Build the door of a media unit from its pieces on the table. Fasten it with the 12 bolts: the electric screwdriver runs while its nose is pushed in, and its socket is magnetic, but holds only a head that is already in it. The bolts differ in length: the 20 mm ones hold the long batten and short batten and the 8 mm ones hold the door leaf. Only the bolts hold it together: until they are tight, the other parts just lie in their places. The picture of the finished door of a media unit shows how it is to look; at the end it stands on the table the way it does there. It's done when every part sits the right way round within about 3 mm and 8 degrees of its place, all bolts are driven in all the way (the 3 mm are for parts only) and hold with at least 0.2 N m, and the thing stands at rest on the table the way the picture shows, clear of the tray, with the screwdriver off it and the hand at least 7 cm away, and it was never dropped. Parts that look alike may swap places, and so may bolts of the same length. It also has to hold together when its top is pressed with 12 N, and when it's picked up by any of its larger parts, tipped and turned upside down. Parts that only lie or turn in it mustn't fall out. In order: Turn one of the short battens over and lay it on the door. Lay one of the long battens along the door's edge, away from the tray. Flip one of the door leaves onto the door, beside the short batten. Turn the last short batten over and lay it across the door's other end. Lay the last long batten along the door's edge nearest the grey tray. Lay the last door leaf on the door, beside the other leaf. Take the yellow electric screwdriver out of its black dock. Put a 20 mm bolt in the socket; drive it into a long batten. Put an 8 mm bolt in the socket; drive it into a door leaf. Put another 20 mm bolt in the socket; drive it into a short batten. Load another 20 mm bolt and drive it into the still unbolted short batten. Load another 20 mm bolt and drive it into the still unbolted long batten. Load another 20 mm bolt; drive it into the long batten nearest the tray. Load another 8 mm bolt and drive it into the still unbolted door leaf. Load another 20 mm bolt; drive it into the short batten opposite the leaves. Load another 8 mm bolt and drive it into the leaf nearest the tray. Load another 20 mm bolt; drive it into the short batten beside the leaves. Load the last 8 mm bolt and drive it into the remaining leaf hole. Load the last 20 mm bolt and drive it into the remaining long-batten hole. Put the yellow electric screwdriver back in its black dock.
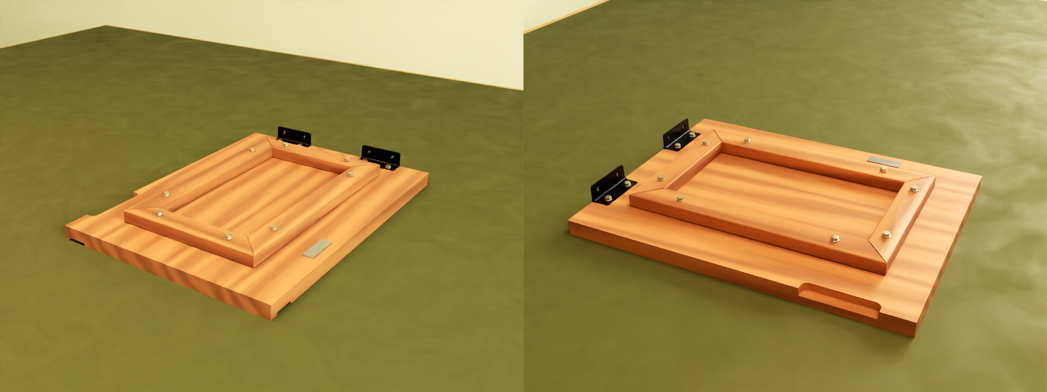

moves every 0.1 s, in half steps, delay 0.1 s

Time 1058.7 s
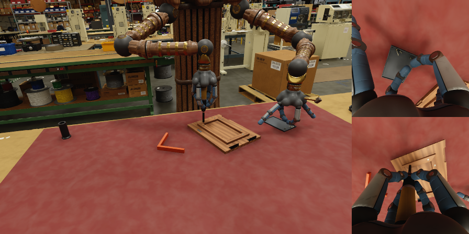C526 R535616513499600497582499442024t500477679i518498676m502520677r477507679e435541542 L639640495500600500515500401006t500513663i646500658m500487663r354500657e687553586

Rt501528483i469509477r540485473
Rt501528483
Rt501528483r540484473
R496510502t501525484i472510480m491469478r537484476
R496498502t501520489i479510487m491476485r529483483
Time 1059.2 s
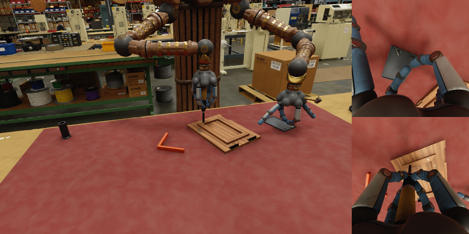C526 R535616513499600497582499442024t500477679i518498676m501520677r476506679e435541542 L639640495500600500515500401006t500513663i646500658m500487663r354500657e687553586

R498488502t501515493i487510492m491483491r523484489
R498490502t501512494i492507495m494488493r520488491
Rt501510495i499500499m499491495r518492492
Rt501509496i503494502m501495497r517495493
Rt501508496i505493503m501497498r515496494
